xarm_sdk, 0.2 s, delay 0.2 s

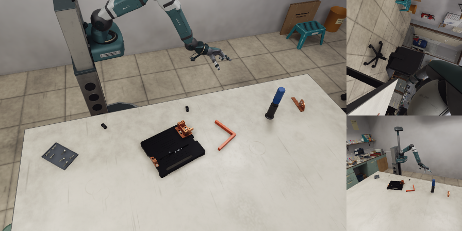R 688 -296 113, 39 -79 -47, 89 45 -1, 71, tips 15 -12 123, 15 105 124, 6 44 74. Base. Camera -22 -1307 1047, 23 60 -76, 94 -35 0
arm.set_servo_cartesian([688.4, -296.0, 113.5, -179.0, 61.7, 117.5])
arm.set_gripper_position(632)
arm.move_thumb(15.5, -12.0, 123.0)
arm.move_index(15.1, 105.2, 123.8)
arm.move_middle(5.7, 43.5, 74.1)
base.move(0.0, 0.0, 0.0)

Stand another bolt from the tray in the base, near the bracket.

arm.move_thumb(15.4, -12.0, 123.0)
arm.move_index(15.0, 105.6, 123.9)
arm.move_middle(5.7, 43.5, 74.0)
base.move(-104.4, -0.1, 0.1)
